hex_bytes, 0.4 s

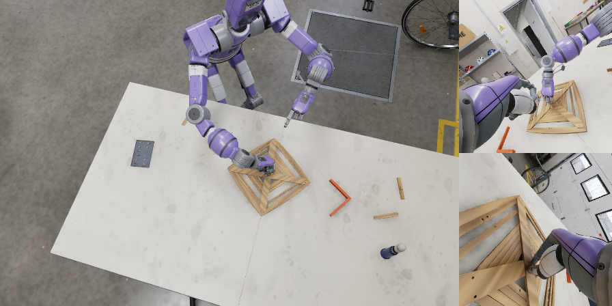R 131 1657 614, 25 89 -37, 84 -1 55, 0, tips 15 37 125, 16 55 126, 7 44 67, -10 41 59. L 245 1457 806, -13 97 -23, 49 26 83, 0, tips 32 -78 95, 29 -110 122, 6 -40 64, -10 -38 59. Base. Camera 1689, -3 92 40, 100 3 0

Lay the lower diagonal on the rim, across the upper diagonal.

800800800800800800FAE7F378B8157ED87081D800800800800800800800800800800800800FFF800800800800800800800800800800800800800800800
